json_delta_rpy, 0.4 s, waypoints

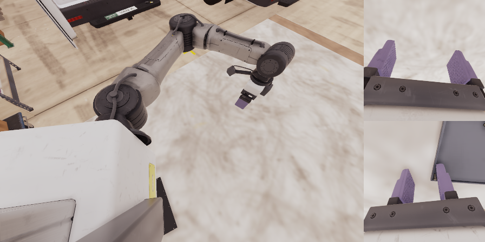R 496 -351 782, 0 1 -100, -19 -98 -1, 40. L 469 330 974, 0 0 -100, 71 71 -1, 90. Base. Camera 167 60 1389, 5 42 -91, 99 -12 0

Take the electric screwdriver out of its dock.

{"right": {"position": {"x": -0.5, "y": 2.2, "z": 51.0}, "rotation": {"roll": -0.2, "pitch": -0.4, "yaw": 0.1}}, "left": {"position": {"x": 0.4, "y": 0.1, "z": 0.1}}}
